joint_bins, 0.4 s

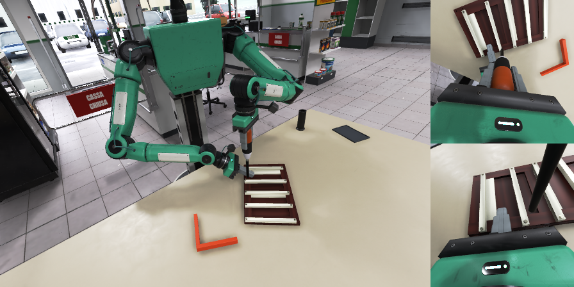R joints 31 26 -70 96 -148 27 6, 532 66 21, 43 73 -53, 87 -50 0, 0. L joints 58 15 -59 96 58 -111 100, 567 31 215, 2 0 -100, 56 -83 1, 35. Torso joints 694. Base. Camera 1122 -288 643, -79 28 -55, 40 91 -11

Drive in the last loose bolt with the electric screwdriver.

128 128 128 128 128 128 128 0 130 131 121 128 131 133 125 60 128 128 128 128
